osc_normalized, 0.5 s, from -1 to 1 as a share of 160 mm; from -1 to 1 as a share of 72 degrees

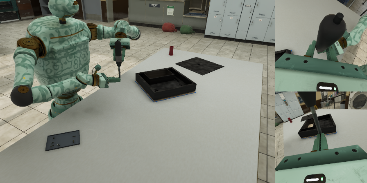R 493 6 911, 56 81 -19, 82 -57 0, 2. L 498 17 1036, 33 -67 -66, -90 -43 0, 35. Base. Camera 1088 -805 1407, -43 75 -50, 87 50 0

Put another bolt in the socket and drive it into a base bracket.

[0.000, 0.000, 0.000, 0.000, 0.000, 0.000, 1.00, 0.000, -0.005, 0.000, 0.000, 0.002, 0.281, 0.53, 0.000, 0.000, 0.000]
